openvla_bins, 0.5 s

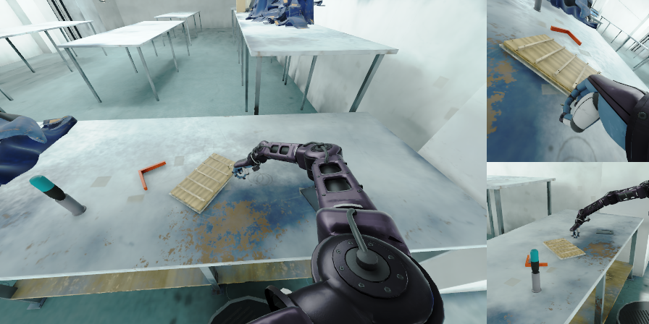R -18 76 780, -10 84 54, -90 -31 31, 0, tips 15 33 90, 16 43 92, 5 37 58, -9 34 52, -18 34 47. Base. Head -34 44. Camera 635, 0 -71 -70

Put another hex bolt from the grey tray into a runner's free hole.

128 111 112 128 128 128 0 128 128 128 128 128 128 128 128 128 128 128 129 128 128 128 128 128 128 128 128
